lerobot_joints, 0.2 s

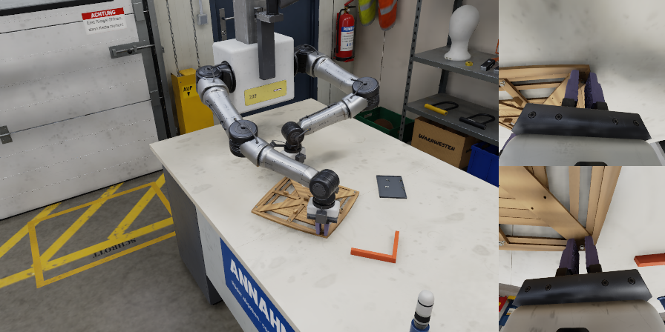R joints 75 12 -85 37 -101 80 74, 702 -172 27, 0 0 -100, 75 66 0, 14. L joints 82 8 -110 110 75 -73 -63, 356 -49 27, 0 0 -100, -19 98 0, 14. Torso joints 264. Base. Camera 1524 -851 896, -77 40 -51, 49 87 -6
{"right_j1.pos": 74.6, "right_j2.pos": 12.1, "right_j3.pos": -84.6, "right_j4.pos": 37.4, "right_j5.pos": -101.0, "right_j6.pos": 79.5, "right_j7.pos": 74.2, "right_grip.pos": 15, "left_j1.pos": 82.3, "left_j2.pos": 8.0, "left_j3.pos": -109.8, "left_j4.pos": 110.0, "left_j5.pos": 75.3, "left_j6.pos": -73.2, "left_j7.pos": -63.3, "left_grip.pos": 15, "t1.pos": 264.1, "forward.pos": 0.0, "left.pos": 0.0, "turn_left.pos": 0.0}

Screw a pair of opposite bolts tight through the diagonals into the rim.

{"right_j1.pos": 75.0, "right_j2.pos": 12.1, "right_j3.pos": -85.6, "right_j4.pos": 37.4, "right_j5.pos": -100.1, "right_j6.pos": 79.2, "right_j7.pos": 46.3, "right_grip.pos": 15, "left_j1.pos": 79.5, "left_j2.pos": 8.9, "left_j3.pos": -107.0, "left_j4.pos": 110.0, "left_j5.pos": 73.5, "left_j6.pos": -76.2, "left_j7.pos": -35.8, "left_grip.pos": 15, "t1.pos": 263.6, "forward.pos": 0.0, "left.pos": 0.0, "turn_left.pos": 0.0}
